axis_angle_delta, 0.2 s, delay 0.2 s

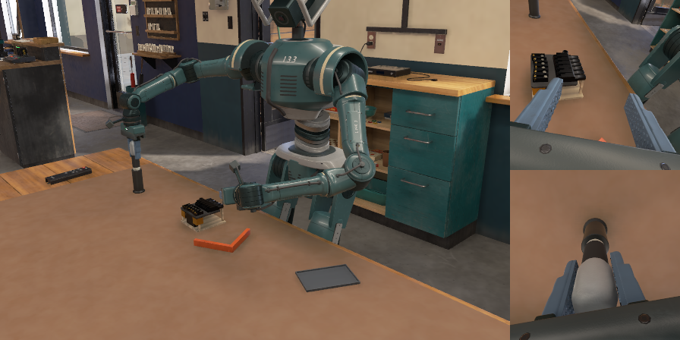R 411 -506 152, 1 0 -100, 2 -100 0, 35. L 377 90 159, -38 -87 -32, -92 40 0, 70. Base. Camera 1212 1233 722, -59 -74 -33, -77 63 -3

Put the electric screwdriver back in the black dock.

right position: -0.2 0.1 0.2; rotation: -0.02 1.00 0.07 0.7; gripper: 5.2
left position: 0.0 0.0 0.0; rotation: -0.97 0.22 -0.10 0.1
base: 0.0 0.0 0.0
